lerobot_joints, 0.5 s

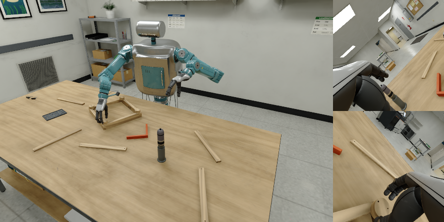R joints 72 18 -57 69 33 -69 38, 687 -126 71, 1 0 -100, 100 7 1, 49, tips 15 15 125, 24 79 126, 6 78 126. L joints 45 65 -15 116 64 -57 15, 571 321 262, 40 -14 -91, -85 31 -42, 96, tips 15 12 123, 21 -106 124, 4 -106 125. Torso joints 230. Base. Camera 1605 667 761, -82 -31 -49, -35 94 -2
{"right_j1.pos": 72.0, "right_j2.pos": 17.6, "right_j3.pos": -56.8, "right_j4.pos": 68.8, "right_j5.pos": 33.0, "right_j6.pos": -69.2, "right_j7.pos": 38.2, "right_grip.pos": 51, "right_thumb_x.pos": 14.8, "right_thumb_y.pos": 14.9, "right_thumb_z.pos": 124.7, "right_index_x.pos": 24.2, "right_index_y.pos": 78.7, "right_index_z.pos": 125.8, "right_middle_x.pos": 6.3, "right_middle_y.pos": 78.3, "right_middle_z.pos": 125.7, "left_j1.pos": 44.7, "left_j2.pos": 65.0, "left_j3.pos": -14.7, "left_j4.pos": 116.2, "left_j5.pos": 64.3, "left_j6.pos": -57.2, "left_j7.pos": 15.0, "left_grip.pos": 100, "left_thumb_x.pos": 15.1, "left_thumb_y.pos": 12.0, "left_thumb_z.pos": 123.1, "left_index_x.pos": 21.2, "left_index_y.pos": -105.7, "left_index_z.pos": 124.2, "left_middle_x.pos": 4.1, "left_middle_y.pos": -106.2, "left_middle_z.pos": 125.3, "t1.pos": 229.6, "forward.pos": 0.0, "left.pos": 0.0, "turn_left.pos": 0.0}

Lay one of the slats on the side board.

{"right_j1.pos": 79.3, "right_j2.pos": 10.4, "right_j3.pos": -55.4, "right_j4.pos": 54.8, "right_j5.pos": 35.2, "right_j6.pos": -67.8, "right_j7.pos": 32.5, "right_grip.pos": 51, "right_thumb_x.pos": 14.9, "right_thumb_y.pos": 14.9, "right_thumb_z.pos": 124.7, "right_index_x.pos": 24.1, "right_index_y.pos": 78.2, "right_index_z.pos": 125.8, "right_middle_x.pos": 6.2, "right_middle_y.pos": 78.1, "right_middle_z.pos": 125.6, "left_j1.pos": 44.7, "left_j2.pos": 65.0, "left_j3.pos": -14.7, "left_j4.pos": 116.2, "left_j5.pos": 64.3, "left_j6.pos": -57.2, "left_j7.pos": 15.1, "left_grip.pos": 100, "left_thumb_x.pos": 15.1, "left_thumb_y.pos": 12.0, "left_thumb_z.pos": 123.1, "left_index_x.pos": 21.2, "left_index_y.pos": -105.6, "left_index_z.pos": 124.2, "left_middle_x.pos": 4.1, "left_middle_y.pos": -106.2, "left_middle_z.pos": 125.3, "t1.pos": 229.6, "forward.pos": 0.0, "left.pos": 0.0, "turn_left.pos": 0.0}
